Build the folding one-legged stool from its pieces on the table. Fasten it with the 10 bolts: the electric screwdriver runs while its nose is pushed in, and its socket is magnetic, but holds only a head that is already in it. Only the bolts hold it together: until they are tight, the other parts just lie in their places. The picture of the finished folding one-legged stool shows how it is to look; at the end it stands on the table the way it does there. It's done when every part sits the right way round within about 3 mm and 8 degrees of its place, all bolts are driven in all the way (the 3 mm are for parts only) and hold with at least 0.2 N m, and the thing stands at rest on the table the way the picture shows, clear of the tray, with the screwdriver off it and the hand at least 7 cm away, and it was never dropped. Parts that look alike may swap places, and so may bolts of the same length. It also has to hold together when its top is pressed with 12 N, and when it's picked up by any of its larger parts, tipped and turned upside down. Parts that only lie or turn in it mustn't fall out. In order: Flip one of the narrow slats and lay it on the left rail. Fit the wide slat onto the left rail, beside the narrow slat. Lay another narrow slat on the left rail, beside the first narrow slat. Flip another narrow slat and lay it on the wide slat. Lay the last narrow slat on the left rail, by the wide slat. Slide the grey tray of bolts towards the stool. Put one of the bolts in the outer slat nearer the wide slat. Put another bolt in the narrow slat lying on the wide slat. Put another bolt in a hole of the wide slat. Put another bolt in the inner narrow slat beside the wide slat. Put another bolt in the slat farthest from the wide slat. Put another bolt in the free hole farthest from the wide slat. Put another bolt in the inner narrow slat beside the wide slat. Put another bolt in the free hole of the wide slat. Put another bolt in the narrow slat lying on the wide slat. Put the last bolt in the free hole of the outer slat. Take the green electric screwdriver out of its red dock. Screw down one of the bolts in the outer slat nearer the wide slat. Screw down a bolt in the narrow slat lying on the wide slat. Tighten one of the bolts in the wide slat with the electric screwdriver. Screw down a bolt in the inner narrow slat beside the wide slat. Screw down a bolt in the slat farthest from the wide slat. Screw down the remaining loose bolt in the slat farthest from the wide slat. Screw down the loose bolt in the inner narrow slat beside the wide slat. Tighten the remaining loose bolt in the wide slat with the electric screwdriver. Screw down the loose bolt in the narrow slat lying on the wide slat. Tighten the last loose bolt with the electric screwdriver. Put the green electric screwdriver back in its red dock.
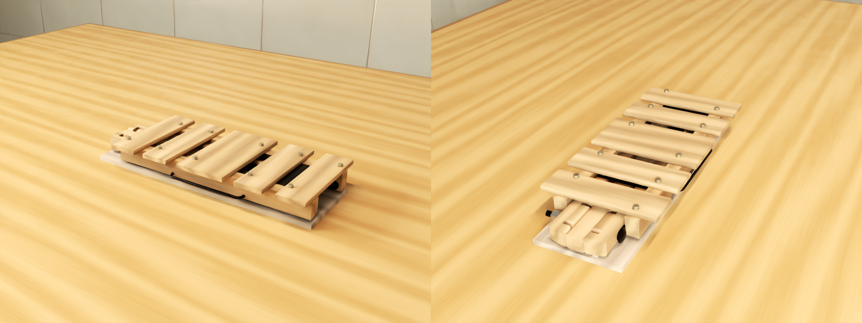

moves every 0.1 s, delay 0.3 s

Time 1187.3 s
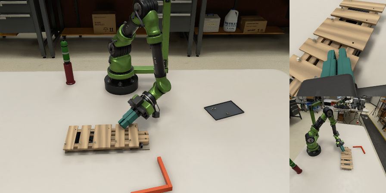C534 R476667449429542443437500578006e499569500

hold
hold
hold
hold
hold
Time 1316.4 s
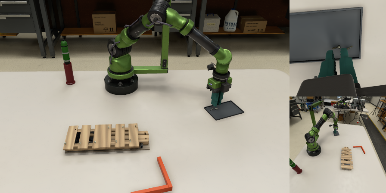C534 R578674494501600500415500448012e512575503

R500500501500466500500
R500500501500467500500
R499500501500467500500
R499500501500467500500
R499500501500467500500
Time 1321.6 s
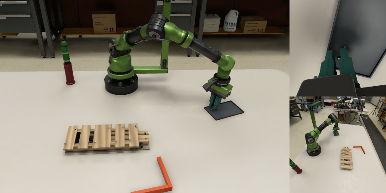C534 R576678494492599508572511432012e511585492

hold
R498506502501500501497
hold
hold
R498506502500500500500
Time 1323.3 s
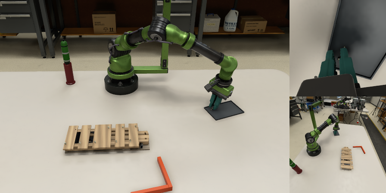C534 R576678494489599511572515432011e512587492

hold
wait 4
R498502501
R498495501500500501503
R501491502497500498503
R504489503494500494503
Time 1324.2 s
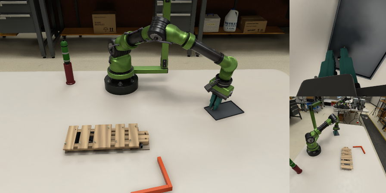C534 R576678494490599511572515432012e512587492

R503493503493500493503
R503496501493500493496
R502498500495500495500
R501499500498500497500
R500500500500500499506
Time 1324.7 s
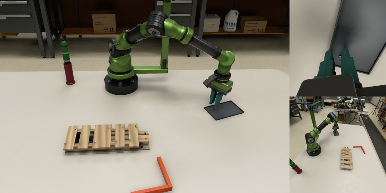C534 R577674495495600504573506432015e510582494

hold
hold
hold
hold
hold
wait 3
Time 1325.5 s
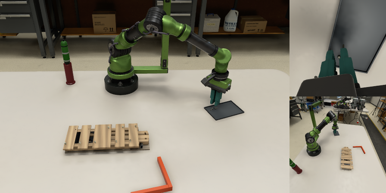C534 R577674495500600500573500431011e508580495

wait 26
R499503499501500501500
R497509496503500503500
R496512496504500505500
R497510498505500505500
R499508500505500505500
R499507500505500505500
R499507501504499504497
hold
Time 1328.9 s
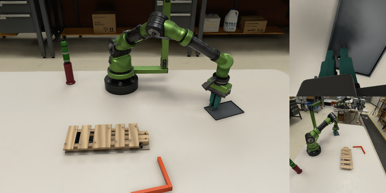C534 R576677494494600506573508432011e510584493

hold
R499508501500500501500
hold
R499507501500500501497
hold
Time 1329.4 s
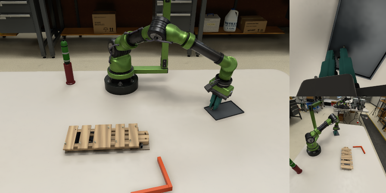C534 R576678494490599511572515433010e512587492

hold
hold
hold
hold
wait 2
R498507501501500500512
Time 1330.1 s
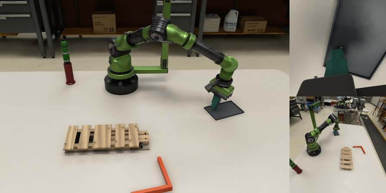C534 R576678494489599510572515432000e513587492

hold
hold
hold
hold
hold
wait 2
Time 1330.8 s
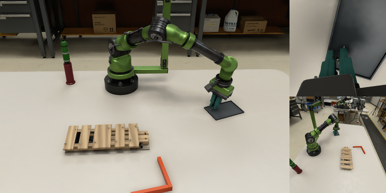C534 R576678494490599511572515432011e512587492

hold
hold
hold
hold
hold
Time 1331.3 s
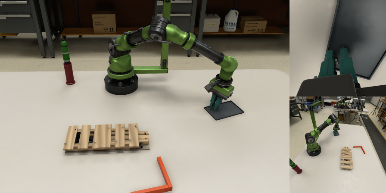C534 R576678494490599511572515432012e512587492

R498503502
R498497502500499501503
R499492503498499499503
R502489504495500495503e492488503
R503492503493500493496
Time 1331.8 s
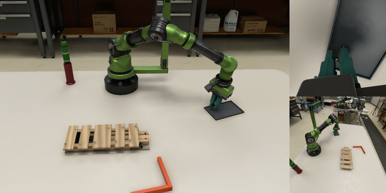C534 R576677494489599511572515432012e512587492

R502496501493500493500
R501498500495500494500
R501499500497500497506
hold
hold
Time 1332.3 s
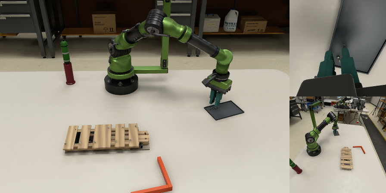C534 R577674495499600501573502432015e509581494

hold
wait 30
R499501500501500500500
R497505499502496500500
R495509498504492501500
R495509498504492502500
